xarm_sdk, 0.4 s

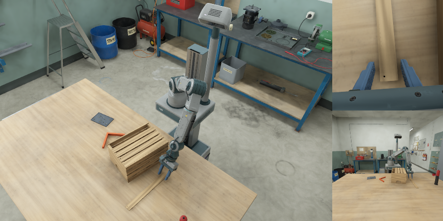R 551 294 20, 50 -3 -87, -5 -100 0, 48. Base. Camera 1187 840 1351, -56 -47 -68, -66 75 2
arm.set_servo_cartesian([551.4, 293.9, 20.4, 180.0, -30.0, -2.8])
arm.set_gripper_position(367)
base.move(0.0, 0.0, 0.0)

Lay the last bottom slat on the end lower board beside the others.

arm.set_servo_cartesian([582.0, 291.8, 49.3, 179.7, -23.2, -3.2])
